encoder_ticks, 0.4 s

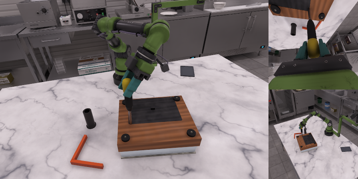R joints 34 47 76 74 149 -133 -22, 495 -71 273, 11 -58 -80, 98 19 0, 39. Camera 941 -127 592, -80 16 -58, 23 97 -5
2432,2582,2915,2892,3747,537,1800,39

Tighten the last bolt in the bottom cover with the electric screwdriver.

2431,2583,2910,2892,3749,538,1805,29
